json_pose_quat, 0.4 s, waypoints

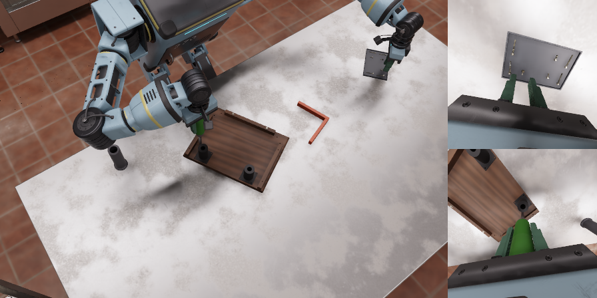R 421 -200 936, -2 1 -100, 0 -100 -1, 33. L 542 614 797, 1 0 -100, -62 78 -1, 26. Base. Camera 986 -524 1961, -39 29 -88, 59 81 1
{"right": {"position": [0.421, -0.200, 0.936], "rotation": [0.003, -1.000, -0.001, 0.009], "gripper": 0.033}, "left": {"position": [0.542, 0.614, 0.797], "rotation": [0.003, -0.331, 0.944, -0.002], "gripper": 0.026}, "base": [0.000, 0.000, 0.000]}

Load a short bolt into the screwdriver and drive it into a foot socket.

{"right": {"position": [0.420, -0.200, 0.929], "rotation": [0.003, -1.000, 0.000, 0.009], "gripper": 0.000}}
